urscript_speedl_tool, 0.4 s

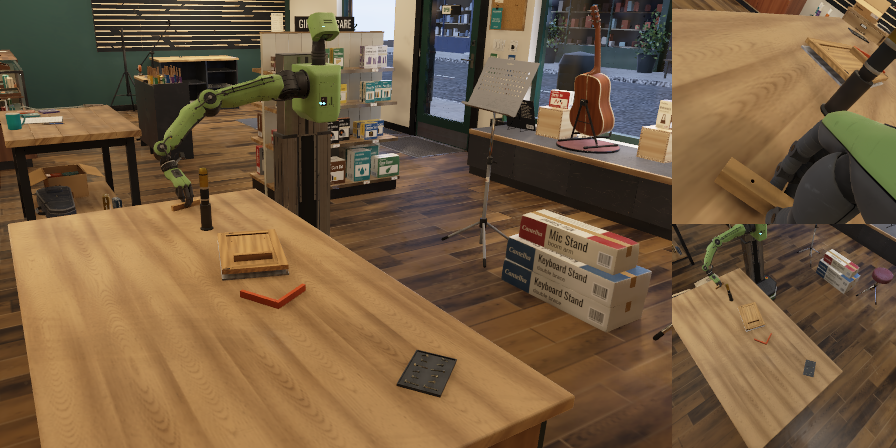R -586 719 2202, 5 100 4, 69 -1 -73, 11, tips 15 33 124, 23 60 125, 6 59 126, -10 43 56. Base. Camera 750, 0 34 94, 100 -1 0

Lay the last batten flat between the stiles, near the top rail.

speedl(in_tool([0.004, 0.002, -0.048, -0.02, 0.11, -0.07]), a=5)
rq_move(255)
set_thumb([0.000, 0.000, 0.000])
set_index([0.000, 0.000, 0.000])
set_middle([0.000, 0.000, 0.000])
set_ring([0.000, 0.000, 0.000])
set_base([0.000, 0.000, 0.000])
